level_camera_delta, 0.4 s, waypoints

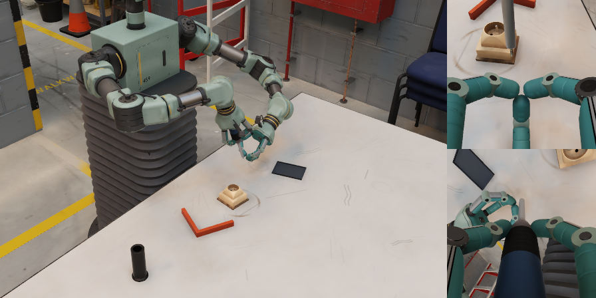R 59 985 1529, 24 91 34, -97 20 13, 24, tips 0 -20 145, 17 10 145, -17 10 145. L 100 1121 1604, -55 47 -68, -82 -44 36, 6, tips 0 11 133, 10 -6 133, -10 -6 132. Base. Camera 1204, 1 56 83, 100 -2 0

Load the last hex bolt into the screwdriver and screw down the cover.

R485522435476498510485t499518491i475486483m525485483 L500500500500500500499t500500500i500500500m500500500 B500500500
